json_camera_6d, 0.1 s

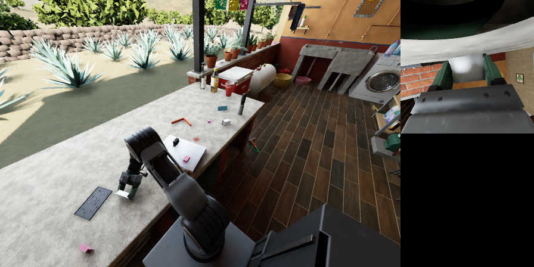R -391 314 707, -25 95 -18, 95 20 -22, 62. Base. Head -50 42. Camera 733, 0 -74 -67
{"arm": {"position": [-0.391, 0.314, 0.707], "rotation": [0.176, 0.231, 0.957, 0.953, 0.203, -0.224], "gripper": 0.062}, "base": [0.000, 0.000, 0.000], "head": [-0.874, 0.733]}

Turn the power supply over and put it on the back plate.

{"arm": {"position": [-0.391, 0.314, 0.707], "rotation": [0.176, 0.231, 0.957, 0.953, 0.203, -0.224], "gripper": 0.052}, "base": [0.000, 0.000, 0.000], "head": [-0.872, 0.734]}
